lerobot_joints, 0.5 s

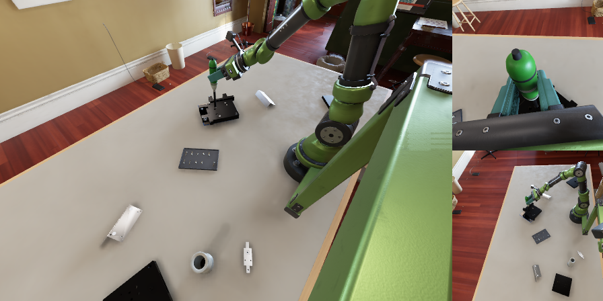R joints -1 11 -15 127 100 36 43, 479 -9 188, 79 28 -54, 33 -94 -1, 31. Camera 28 444 537, 38 -45 -81, -76 -65 0
{"j1.pos": -0.5, "j2.pos": 10.9, "j3.pos": -14.5, "j4.pos": 126.8, "j5.pos": 99.5, "j6.pos": 36.1, "j7.pos": 42.8, "grip.pos": 33}

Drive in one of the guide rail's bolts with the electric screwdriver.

{"j1.pos": -1.0, "j2.pos": 10.6, "j3.pos": -14.5, "j4.pos": 127.9, "j5.pos": 103.0, "j6.pos": 36.3, "j7.pos": 38.9, "grip.pos": 0}
